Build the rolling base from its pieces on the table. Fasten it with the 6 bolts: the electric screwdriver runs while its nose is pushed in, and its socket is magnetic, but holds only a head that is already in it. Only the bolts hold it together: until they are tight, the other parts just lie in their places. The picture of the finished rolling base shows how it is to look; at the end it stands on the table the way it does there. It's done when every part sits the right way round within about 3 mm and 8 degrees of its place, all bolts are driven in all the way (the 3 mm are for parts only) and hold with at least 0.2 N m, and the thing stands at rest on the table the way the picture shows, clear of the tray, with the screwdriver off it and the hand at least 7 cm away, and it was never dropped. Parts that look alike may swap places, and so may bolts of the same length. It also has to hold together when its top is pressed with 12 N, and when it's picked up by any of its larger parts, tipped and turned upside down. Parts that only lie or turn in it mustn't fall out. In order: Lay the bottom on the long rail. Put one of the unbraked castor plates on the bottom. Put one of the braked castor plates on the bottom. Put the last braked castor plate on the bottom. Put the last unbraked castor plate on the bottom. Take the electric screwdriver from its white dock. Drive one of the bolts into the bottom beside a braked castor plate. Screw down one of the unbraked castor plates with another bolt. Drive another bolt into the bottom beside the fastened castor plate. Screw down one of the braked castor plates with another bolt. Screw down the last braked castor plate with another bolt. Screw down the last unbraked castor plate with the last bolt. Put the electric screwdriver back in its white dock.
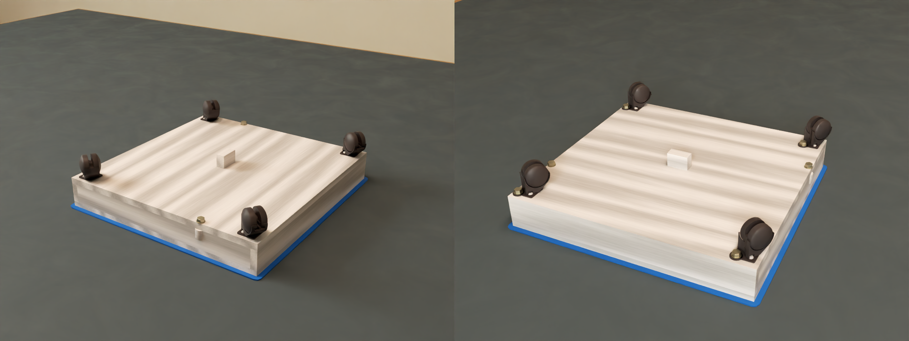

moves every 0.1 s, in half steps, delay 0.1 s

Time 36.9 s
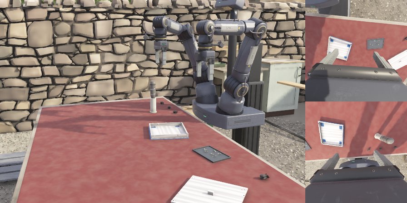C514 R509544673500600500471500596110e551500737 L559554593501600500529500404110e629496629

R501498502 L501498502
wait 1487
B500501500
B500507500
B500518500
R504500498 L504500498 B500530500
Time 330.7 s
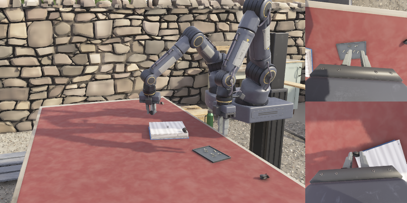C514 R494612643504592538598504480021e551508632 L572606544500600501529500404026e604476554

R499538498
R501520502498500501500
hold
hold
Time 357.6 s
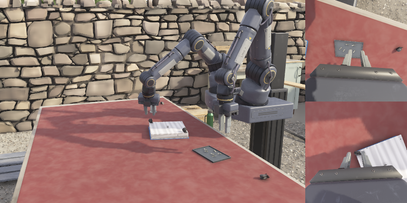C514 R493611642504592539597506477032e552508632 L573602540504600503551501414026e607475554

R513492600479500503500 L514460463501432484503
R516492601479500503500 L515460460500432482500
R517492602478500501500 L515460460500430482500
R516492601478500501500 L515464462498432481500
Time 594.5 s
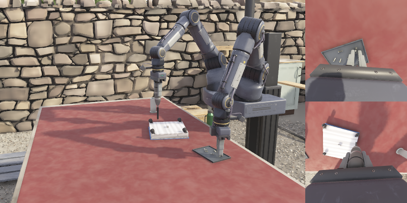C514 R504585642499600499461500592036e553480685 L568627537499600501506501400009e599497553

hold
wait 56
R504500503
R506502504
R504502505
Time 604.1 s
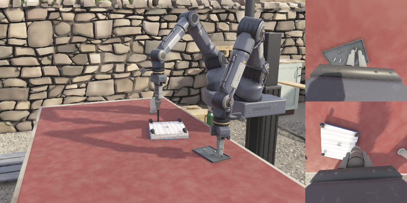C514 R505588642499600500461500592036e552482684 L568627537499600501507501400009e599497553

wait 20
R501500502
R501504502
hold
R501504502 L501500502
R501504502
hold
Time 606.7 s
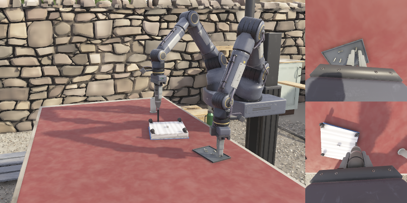C514 R505589642499600500461500592036e552482684 L568627537499600501507501400009e599498553

R501504502
hold
hold
hold
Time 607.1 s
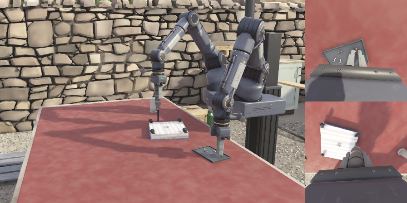C514 R505589642499600500461500592036e551482684 L568627537499600501507501400009e598498553

hold
R501504502e490506507
hold
R501504502
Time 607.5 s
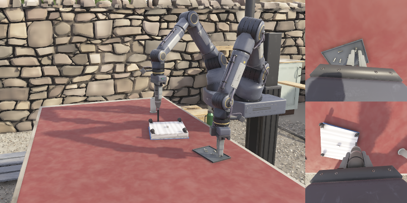C514 R505589642499600500461500592036e551482684 L568627537499600501507501400009e599498553

hold
R501504502
R501506502
hold
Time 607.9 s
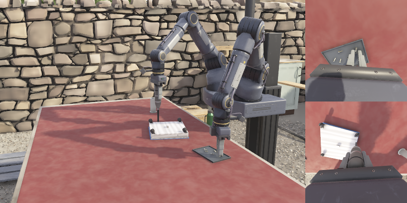C514 R505589642499600500461500592036e551482685 L568627537499600501507501400009e599498553

hold
hold
hold
hold
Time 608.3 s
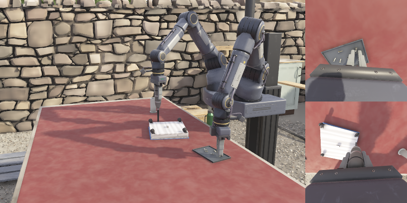C514 R505589642499600500461500592036e550483685 L568627537499600501507501400009e599498553

R501506502
hold
hold
hold
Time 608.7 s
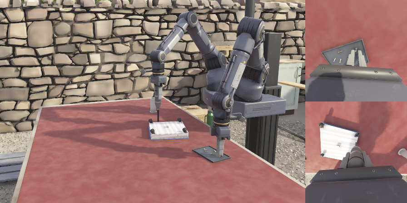C514 R505589642499600500461500592036e550483684 L568627537499600501507501400009e599498553

hold
hold
hold
hold
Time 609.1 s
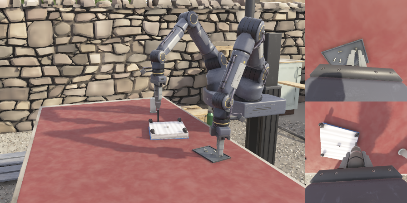C514 R505589642499600500461500592036e550483684 L568627537499600501507501400009e599498553

R501506502
hold
hold
hold
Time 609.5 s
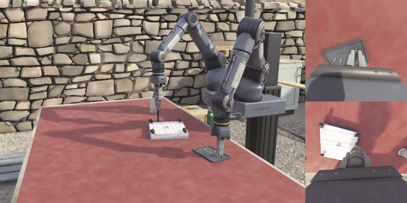C514 R505590642499600500461500592036e550483684 L568627537499600501507501400009e599498553

hold
hold
hold
hold
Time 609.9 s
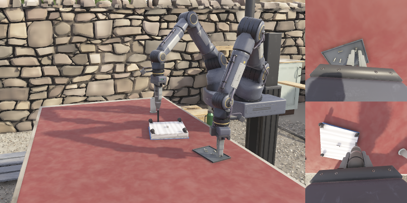C514 R505590642499600500461500592036e550483684 L568627537499600501507501400009e599498553

hold
R501506502
hold
hold
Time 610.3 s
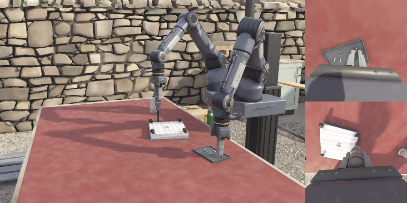C514 R505590642499600500461500592036e550483684 L568627537499600501507501400009e599498553

hold
hold
hold
hold
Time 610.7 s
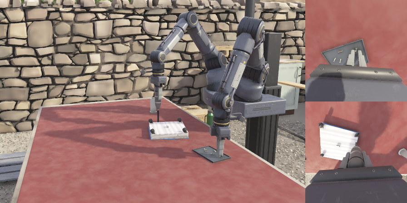C514 R505590642499600500461500592036e550483684 L568627537499600501507501400009e599498553

hold
R501506502
hold
hold
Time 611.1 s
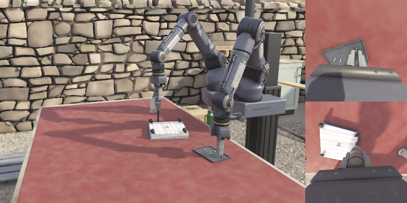C514 R505590642499600500461500592036e550483684 L568627537499600501507501400009e599498553

hold
hold
hold
hold
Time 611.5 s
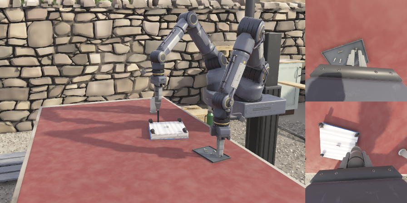C514 R505590642499600500461500592036e550483684 L568627537499600501507501400009e599498553

hold
hold
hold
hold
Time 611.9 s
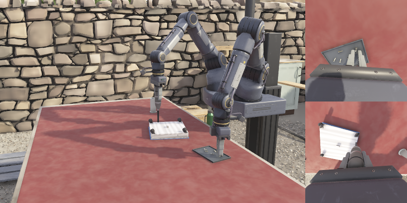C514 R505590642499600500461500592036e550483684 L568627537499600501507501400009e599498553

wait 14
R501506502
hold
L501498502500500500503
L501502502499504498503
L500510504499510498503
L500514504500512500503
L501514502500506500503
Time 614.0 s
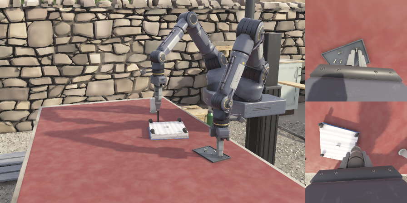C514 R505590642499600500461500592036e550483684 L568629537500600501502501400013e598499553

L501508502500502500496
L499502503
L499500503
L499500503498500501488
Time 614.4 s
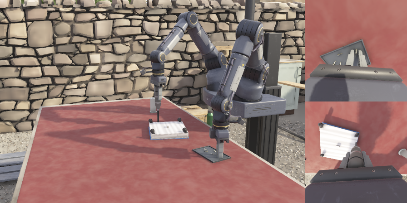C514 R505590642499600500461500592036e550483684 L568630537500600501500501400013e597500552

hold
hold
hold
hold
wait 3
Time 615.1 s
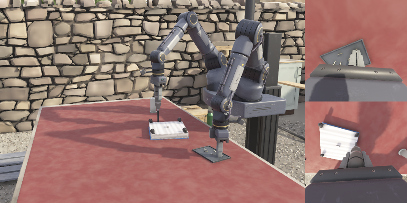C514 R505590642499600500461500592036e550483684 L568630537500600500500500400002e596500552

hold
hold
hold
hold
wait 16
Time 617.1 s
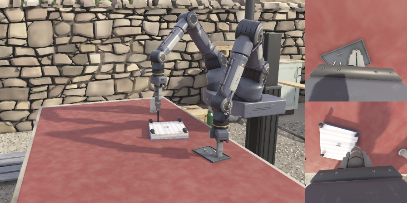C514 R505590642499600500461500592036e550483684 L568630537500600500500500400002e597500552

hold
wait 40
L501496502
L500480504502498499500
L496462511503494501500
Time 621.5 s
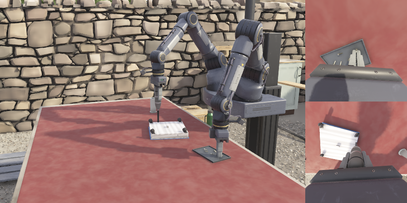C514 R505590642500600500461500592036e550483684 L568630537500600500500500400002e597500552

L483458539508480498500
L466464569514466498500
L454466590520456495500e486484522
L454468596522452494500
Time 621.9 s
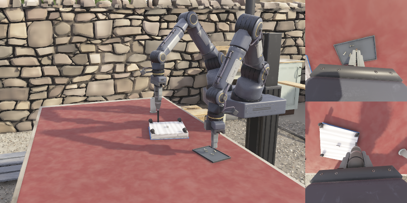C514 R505590642499600500461500592036e550483684 L562622547501600508519508402002e597495556

L453468599521450493500
L452468600522450490500
L451470604523448487500
L451476604522448485500
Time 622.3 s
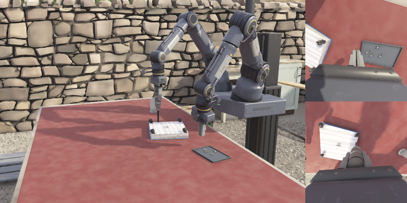C514 R505590642499600500461500592036e550483684 L552615568501597524554519418002e593492562

L451482604521450484500
L450486605523450483500
L451490604522452481500
L451494604521452479500
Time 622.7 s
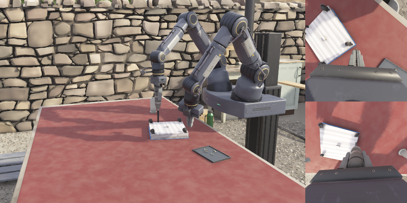C514 R505590642500600500461500592036e550483684 L541612590501592539582521448002e585492567

L449496603522452476500
L449500603521454475500
L453506593519460475500
L459516583518464476500
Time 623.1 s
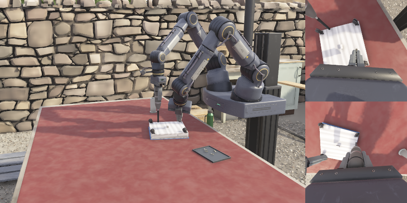C514 R505590642500600500461500592036e550483684 L529612612502584554598510481002e574496573

L475534551511476486500
L492548521505490496500
L500542504
L502526499
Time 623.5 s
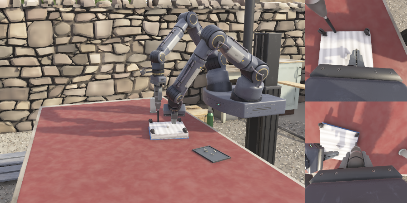C514 R505590642500600500461500592036e550483684 L525620622501580560600501496002e566505576

L502516499
L503512501
L503506501
hold
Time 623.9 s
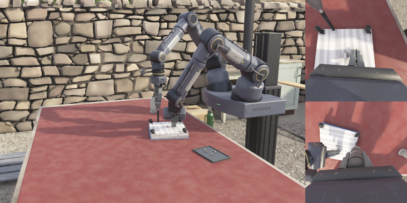C514 R505590642499600500461500592036e550483684 L525623622501580560600502496002e564509575

hold
hold
hold
hold
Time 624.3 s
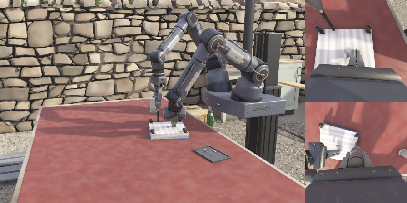C514 R505590642499600500461500592036e550483684 L525623622501580560600502496002e564509575

hold
hold
hold
hold
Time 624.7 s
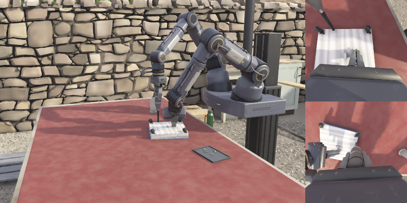C514 R505590642499600500461500592036e550483684 L525623622501580560600502496002e564509575

hold
hold
hold
hold
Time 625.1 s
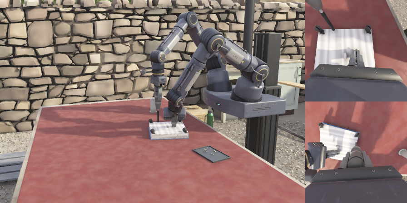C514 R505590642499600500461500592036e550483684 L525623622501580560600502496002e564509575

hold
hold
hold
hold
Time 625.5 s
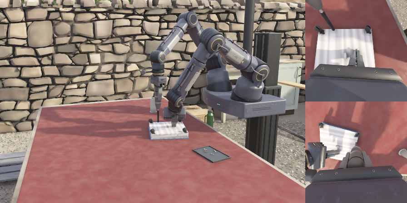C514 R505590642499600500461500592036e550483684 L525623622501580560600502496002e564509575

hold
hold
hold
hold
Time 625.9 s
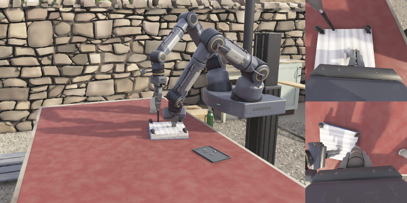C514 R505590642499600500461500592036e550483684 L525623622501580560600502496002e564509575

hold
hold
R501498502
R501488502
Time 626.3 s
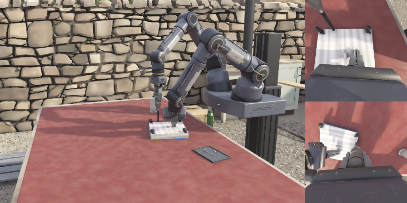C514 R505590642499600500461500592036e550483684 L525623622501580560600502496002e564509575

R501476502
R501464502
R503456501
R503458501
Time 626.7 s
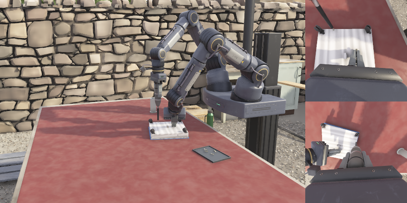C514 R505585642499600499461500592036e552481686 L525623622501580560600501496002e564509575

R500470500
R500484500
hold
hold
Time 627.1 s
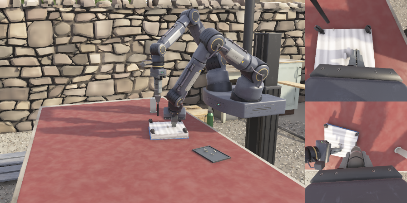C514 R504580642499600499461500592036e553479688 L525623622501580560600502496002e564509575

hold
hold
hold
hold
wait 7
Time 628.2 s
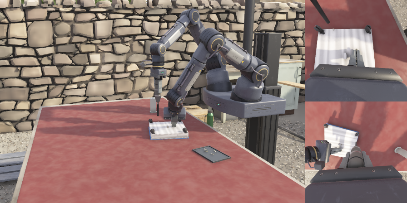C514 R504580642499600499461500592036e554479688 L525623622501580560600502496002e564509575

hold
hold
hold
hold
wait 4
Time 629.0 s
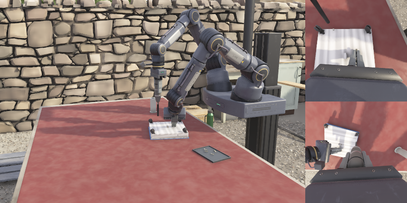C514 R504580642499600499461500592036e554479688 L525623622501580560600502496002e564509575

hold
hold
hold
hold
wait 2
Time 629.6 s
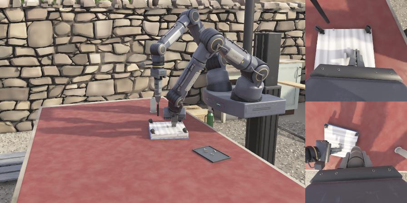C514 R504580642499600499461500592036e554479688 L525623622501580560600502496002e564509575

hold
hold
hold
hold
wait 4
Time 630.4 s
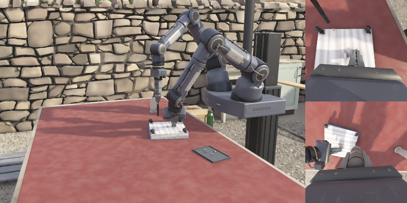C514 R504580642499600499461500592036e554479688 L525623622501580560600502496002e564509575

hold
hold
hold
hold
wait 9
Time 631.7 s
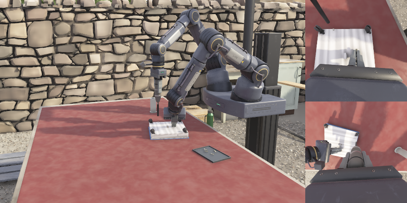C514 R504580642499600499461500592036e554479688 L525623622501580560600502496002e564509575

hold
hold
hold
hold
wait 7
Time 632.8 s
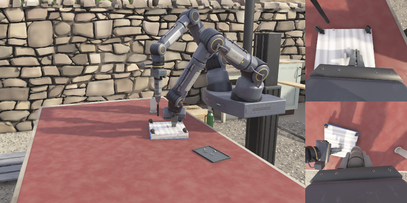C514 R504580642499600499461500592036e554479688 L525623622501580560600502496002e564509575

hold
hold
hold
hold
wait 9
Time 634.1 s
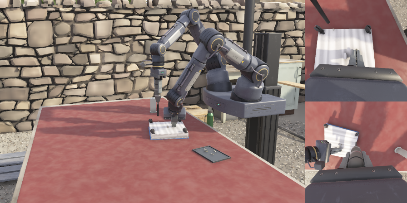C514 R504580642499600499461500592036e554479688 L525623622501580560600502496002e564509575

hold
hold
hold
hold
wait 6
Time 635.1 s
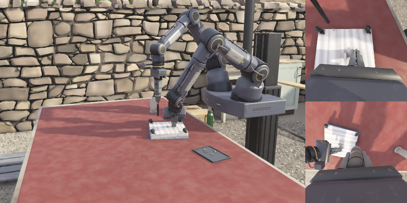C514 R504580642499600499461500592036e554479688 L525623622501580560600502496002e564509575

hold
hold
hold
hold
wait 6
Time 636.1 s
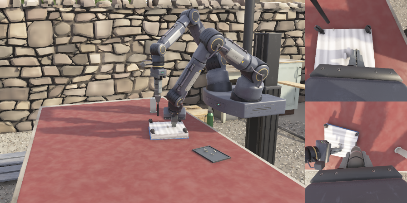C514 R504580642499600499461500592036e554479688 L525623622501580560600502496002e564509575

hold
hold
hold
hold
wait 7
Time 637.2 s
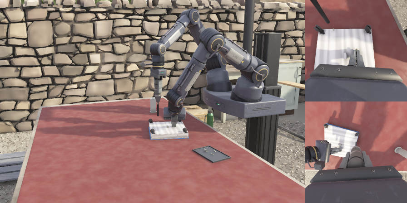C514 R504580642499600499461500592036e554479688 L525623622501580560600502496002e564509575

hold
hold
hold
hold
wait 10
